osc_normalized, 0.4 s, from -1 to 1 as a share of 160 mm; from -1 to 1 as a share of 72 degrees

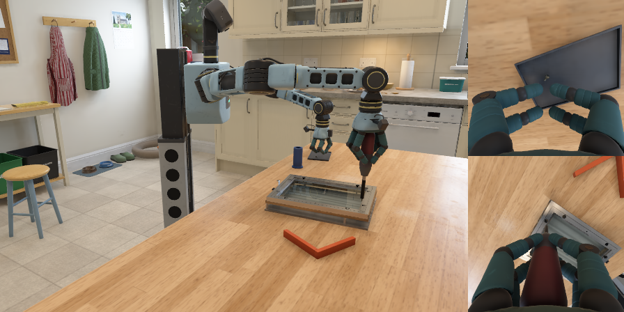R 539 -511 189, 1 0 -100, -99 -13 -1, 7, tips 19 -12 129, 19 12 129, -19 12 129, -19 -12 129. L 542 105 20, 1 0 -100, 61 79 0, 8, tips 19 12 109, 19 -12 109, -19 -12 109, -19 12 109. Base. Camera 198 -1501 485, -4 96 -28, 100 3 -1

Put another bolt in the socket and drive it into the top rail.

[0.006, -0.019, -0.001, -0.001, 0.002, 0.005, 1.00, 0.000, 0.000, 0.000, 0.000, 0.000, 0.000, 0.000, 0.000, 0.000, 0.000, 0.000, 0.000, 0.000, 0.000, 0.000, 0.000, 0.000, 0.000, 0.86, 0.000, 0.000, 0.000, 0.000, 0.000, 0.000, 0.000, 0.000, 0.000, 0.000, 0.000, 0.000, 0.000, 0.000, 0.000]
